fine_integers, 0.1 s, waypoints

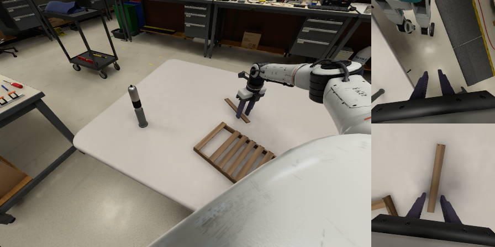R 466 -614 13, 0 0 -100, -16 -99 0, 48. L 386 263 281, 0 0 -100, -26 96 0, 33. Base. Head -32 48. Camera 137 -42 586, 57 -35 -74, -53 -85 0
46649,-61378,1332,-31301,2552,-52,4772,38561,26315,28142,4190,-31085,40,3272,0,0,0,-5588,8379

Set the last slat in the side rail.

46658,-61348,1382,-31300,2555,-59,772,38563,26311,28143,4341,-31056,44,3272,-17,1,0,-5536,8379
